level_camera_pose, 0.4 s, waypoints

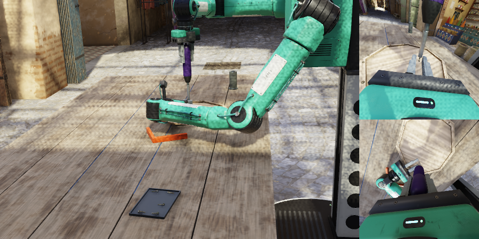R 12 334 1816, 0 100 0, 81 0 58, 33. L 7 514 1809, 59 12 80, 80 0 -59, 16. Base. Camera 589, -2 31 95, 100 5 0
R503584704500600500581500558033 L502628702559512580580500441016 B500500500

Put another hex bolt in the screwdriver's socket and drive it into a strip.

R504584702497600500581503558023 L497625689550552569579505439016
